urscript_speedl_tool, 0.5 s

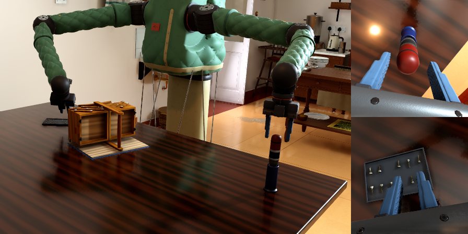R -518 557 2000, -7 76 65, 100 3 7, 23. L 370 429 1356, 0 100 0, 93 0 -38, 59. Camera 631, 1 27 96, 100 -5 0

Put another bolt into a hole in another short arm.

speedl(in_tool([-0.026, -0.005, 0.052, -0.02, 0.03, -0.06]), a=5) # right
rq_move(208) # right
speedl(in_tool([0.000, 0.000, 0.001, 0.00, 0.00, 0.00]), a=5) # left
rq_move(118) # left
